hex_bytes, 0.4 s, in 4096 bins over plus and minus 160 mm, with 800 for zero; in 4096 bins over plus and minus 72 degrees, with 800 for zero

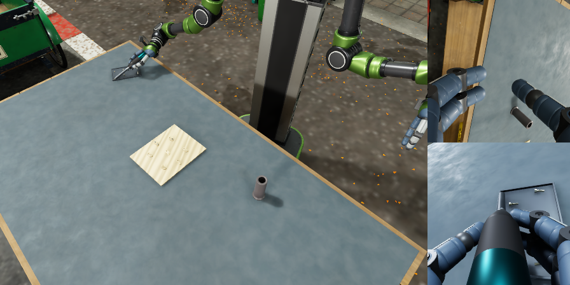R -409 937 1259, -76 43 -48, -43 23 87, 20, tips 0 -19 144, 12 19 146, -12 16 146. L 611 734 584, -31 84 -45, -50 -55 -67, 26, tips 0 22 146, 12 -21 147, -12 -21 147. Base. Camera 992, 0 78 63, 100 0 0

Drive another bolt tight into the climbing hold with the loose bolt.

7F18138057F77E248AF5D800800800800800800800800800800800800800800800CB4800800800800800800800800800800800800
